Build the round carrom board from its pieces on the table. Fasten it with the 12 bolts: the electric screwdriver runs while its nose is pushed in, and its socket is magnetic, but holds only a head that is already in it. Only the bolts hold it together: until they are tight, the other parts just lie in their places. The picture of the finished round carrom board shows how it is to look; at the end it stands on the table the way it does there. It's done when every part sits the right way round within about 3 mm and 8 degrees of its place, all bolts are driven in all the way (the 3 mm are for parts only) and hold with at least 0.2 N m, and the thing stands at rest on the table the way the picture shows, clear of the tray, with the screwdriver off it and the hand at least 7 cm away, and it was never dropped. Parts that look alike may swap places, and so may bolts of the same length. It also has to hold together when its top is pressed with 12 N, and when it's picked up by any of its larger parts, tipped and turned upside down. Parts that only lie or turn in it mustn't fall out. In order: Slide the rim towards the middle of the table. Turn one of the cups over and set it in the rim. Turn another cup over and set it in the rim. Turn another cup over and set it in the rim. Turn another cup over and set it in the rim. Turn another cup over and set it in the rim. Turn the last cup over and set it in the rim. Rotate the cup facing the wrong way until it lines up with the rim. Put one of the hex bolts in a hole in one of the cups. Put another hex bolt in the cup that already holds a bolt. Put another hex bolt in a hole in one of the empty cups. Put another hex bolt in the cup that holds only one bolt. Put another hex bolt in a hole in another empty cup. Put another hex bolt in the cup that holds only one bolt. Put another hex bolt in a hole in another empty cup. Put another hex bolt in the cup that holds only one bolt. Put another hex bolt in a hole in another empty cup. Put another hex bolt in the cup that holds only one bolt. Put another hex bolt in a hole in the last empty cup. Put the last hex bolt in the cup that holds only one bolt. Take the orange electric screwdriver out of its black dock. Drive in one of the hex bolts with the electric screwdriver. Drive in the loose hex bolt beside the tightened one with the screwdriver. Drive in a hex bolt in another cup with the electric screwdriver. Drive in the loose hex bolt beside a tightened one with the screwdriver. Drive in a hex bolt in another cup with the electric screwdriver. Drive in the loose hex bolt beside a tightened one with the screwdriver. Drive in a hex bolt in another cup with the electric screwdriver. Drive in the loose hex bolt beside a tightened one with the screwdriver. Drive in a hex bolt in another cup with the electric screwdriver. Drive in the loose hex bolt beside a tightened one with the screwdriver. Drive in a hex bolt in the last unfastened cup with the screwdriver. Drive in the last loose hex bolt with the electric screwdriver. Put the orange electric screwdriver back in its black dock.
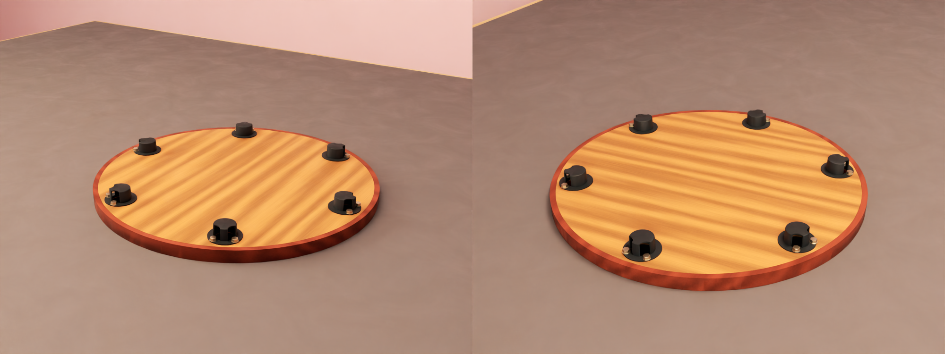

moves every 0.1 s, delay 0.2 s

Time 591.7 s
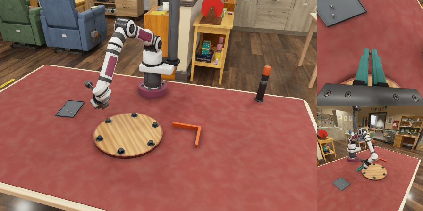C533 R432670505475574563571470564006

R505500491491486489500
R505500491491486489500
R505500491491487489500
R504500491491487489500
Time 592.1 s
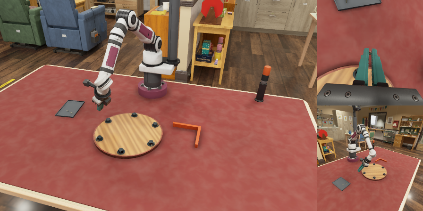C533 R434670501477585547552469580006

R504500490490487490500
R504500490490487490500
R505500490491487489500
R505500491491486489500
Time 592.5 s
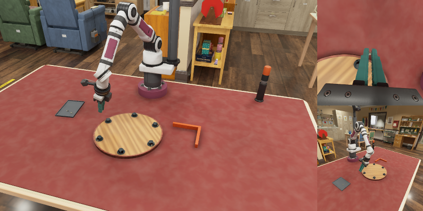C533 R435670498481593533534474591006

R505501491491486489500
R504500491491486489500
R504500491491487489500
R504500491491487490500
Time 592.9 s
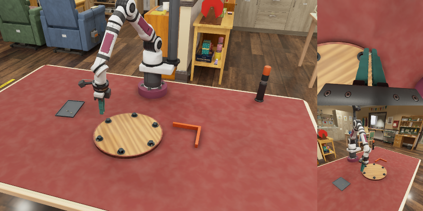C533 R437670493493598516509484598006

R504501491491488491500
R503506493493490492500
R502512495495493494500
R501514498497496497500
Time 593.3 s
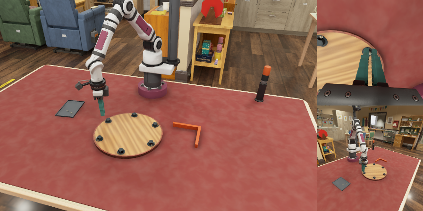C533 R439671490504600504490496599006

R501513499
R501508500
hold
hold
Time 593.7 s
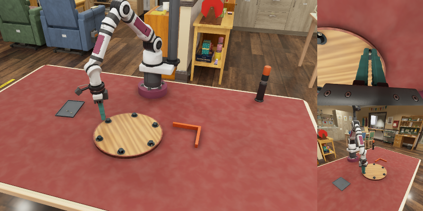C533 R439676489507600502487499599006

hold
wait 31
R499502500
R499503500
R499504499
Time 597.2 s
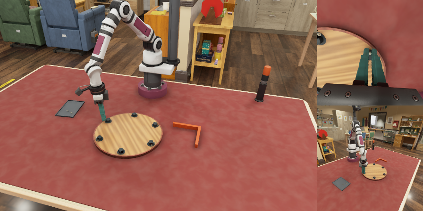C533 R439677489507600502487499599006

R500503499
R500502500
R500502500
hold
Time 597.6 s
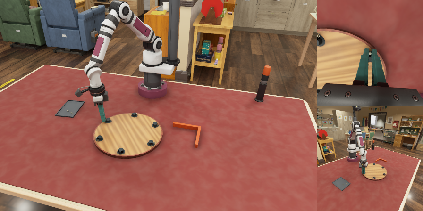C533 R439678489506600502487499599006

R500501500
hold
hold
R501500500
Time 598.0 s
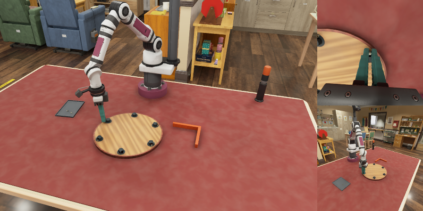C533 R439678489507600501487499599006

hold
R501501500
hold
hold
hold
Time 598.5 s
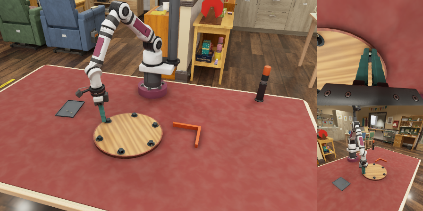C533 R439678489506600502487499599006

R500501500
R499501500
hold
hold
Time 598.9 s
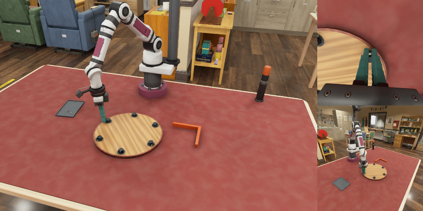C533 R439679489506600502487499599006

R500500500
hold
hold
hold
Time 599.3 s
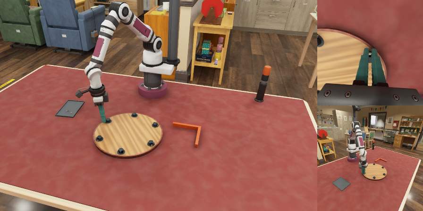C533 R439679489507600501487499599006

hold
hold
hold
hold
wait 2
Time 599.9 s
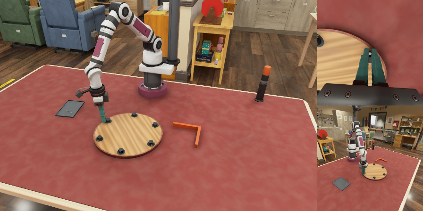C533 R439679489507600502487499599006

hold
hold
hold
hold
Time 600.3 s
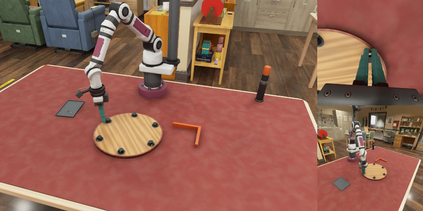C533 R439679489507600502487499599006

R500501500
hold
R500501500
hold
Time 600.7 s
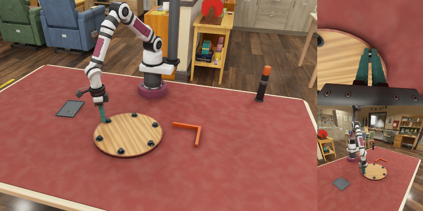C533 R439679489507600502487499599006

R501501500
hold
hold
R500501501
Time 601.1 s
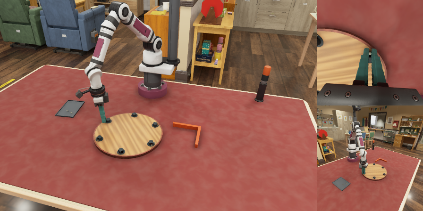C533 R439679489506600502487499599006

hold
R500501500
hold
hold
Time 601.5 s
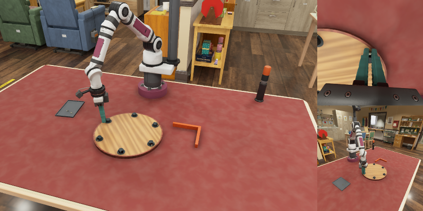C533 R439679489506600501487500599006

hold
hold
hold
hold
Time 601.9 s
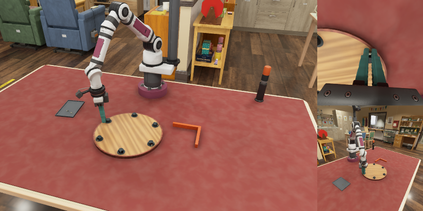C533 R439679489506600501487499599006

hold
hold
R501501500500500500515
R501501500500500500506
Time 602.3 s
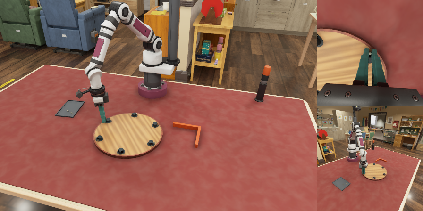C533 R439679489506600501487499599006

hold
hold
hold
hold
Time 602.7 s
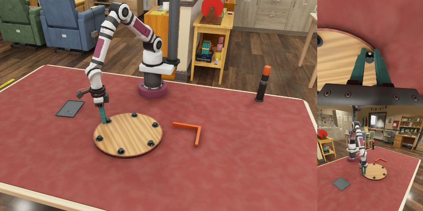C533 R439680489507600502487499599012

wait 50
R499497500
R498494500
R497485500
R497476500
R491473504500504500500
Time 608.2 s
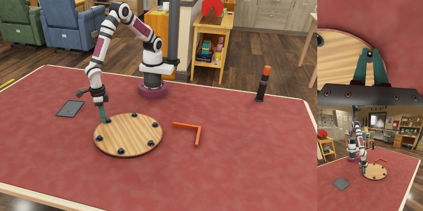C533 R439678489507600501487499599012

R483476508501508500500
R472485513501512501500
R462494516501516502500
R456499519501519502500
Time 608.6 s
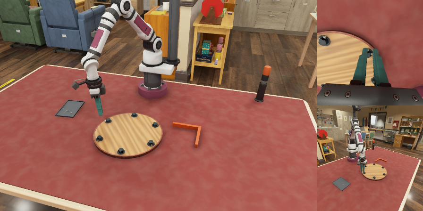C533 R434667491506600501494499600012

R454501519501520502500
R453502520501520503500
R454505520501519503500
R456511521501519503500
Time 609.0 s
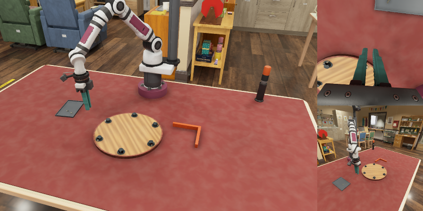C533 R416667499505600500521499598012

R458520520501518503500
R466525516500514503500
R477525511500510502500
R488521506
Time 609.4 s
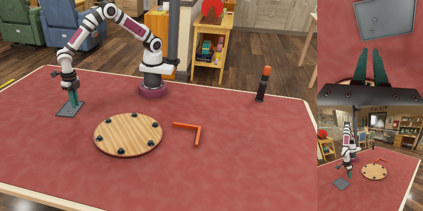C533 R399673508502600501546498589012

R495515502500502502500
R499508500
R500503500
hold
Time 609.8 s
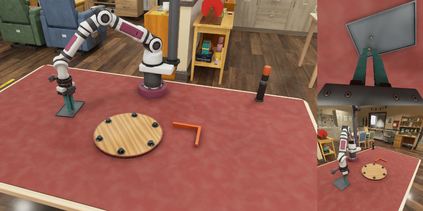C533 R394680510501600500551499586012

hold
hold
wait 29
R499502499500501500500
R499503499500502500500
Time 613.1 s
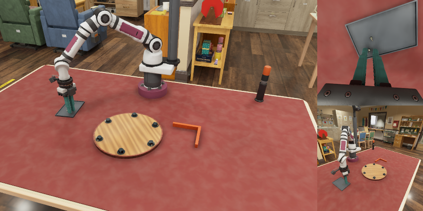C533 R394680510500600500552500586012

R499504499
R499504500500501500500
R500503500
R500503500
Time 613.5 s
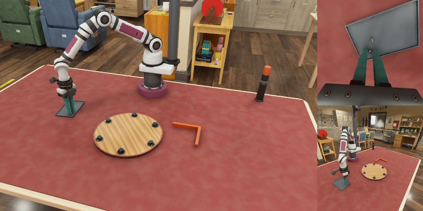C533 R394682510500600500553500585012

hold
hold
R500500500500500500495
hold
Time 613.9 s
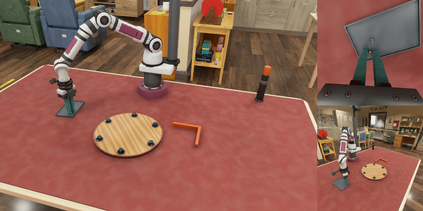C533 R394683510500600500554499584012

hold
hold
hold
R500500500500500500497
hold
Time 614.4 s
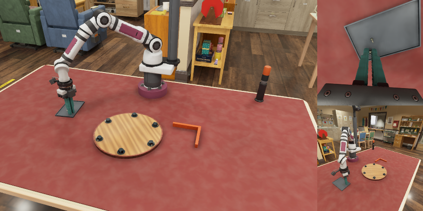C533 R394683510500600501554499584006

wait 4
R500499500
R500496500
R503489499
R509479495
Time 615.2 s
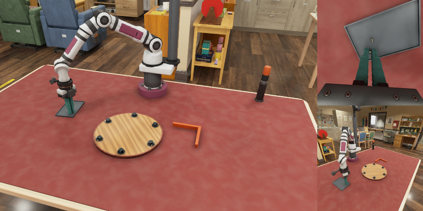C533 R394682510500600500554499584006

R519474489
R532476483
R542484478
R547492474500499499500
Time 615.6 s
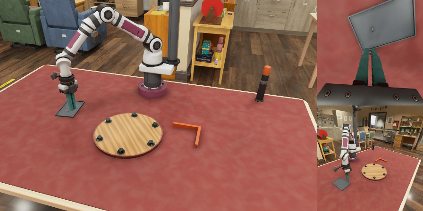C533 R401673505500600500554500584006

R549499472
R551501472
R552500472500499499500
R553500473
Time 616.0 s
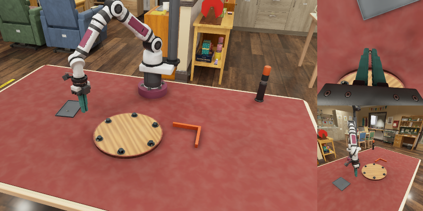C533 R421671494499600501553500585006

R553501472
R552503471
R549507473499499498500
R542514476
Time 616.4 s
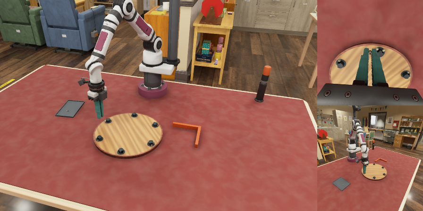C533 R442671482499600501552500585006

R532518482
R519517489
R509514495
R503510497
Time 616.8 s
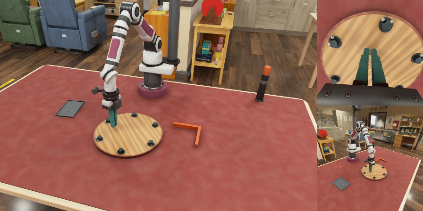C533 R455677474500600501551499586006

R501505499
hold
R500501500500500500510
hold
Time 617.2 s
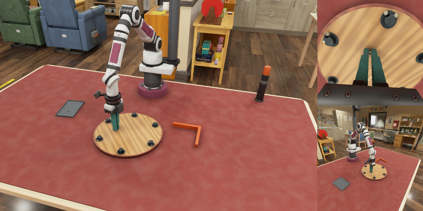C533 R456680474501600500551499586006

hold
hold
hold
hold
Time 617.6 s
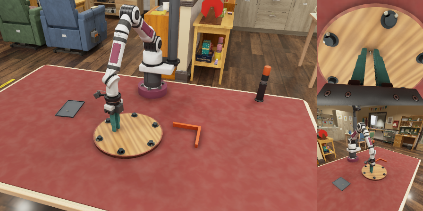C533 R456680474500600500551499586016

R500500500
hold
hold
hold
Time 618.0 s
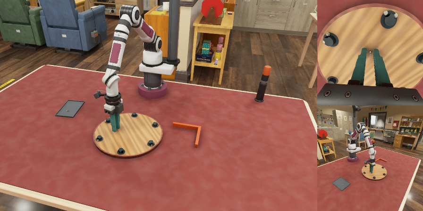C533 R456680474500600500551499586016

hold
hold
hold
hold
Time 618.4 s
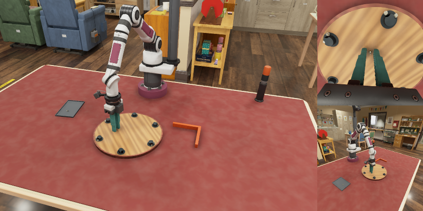C533 R456680474500600500551499586016

hold
hold
hold
hold
